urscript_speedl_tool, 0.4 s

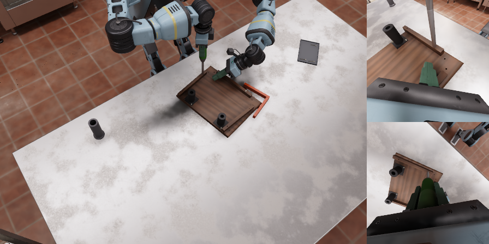R 89 1006 902, 6 100 -1, 11 1 99, 33. L 158 1169 883, -78 61 -14, 11 36 93, 0. Base. Camera 1961, 1 88 48, 100 -1 0

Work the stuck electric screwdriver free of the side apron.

speedl(in_tool([-0.003, -0.013, -0.001, -0.10, 0.00, -1.57]), a=5) # right
rq_move(203) # right
speedl(in_tool([0.000, 0.000, 0.000, 0.00, 0.00, 0.00]), a=5) # left
rq_move(254) # left
set_base([0.000, 0.000, 0.000])
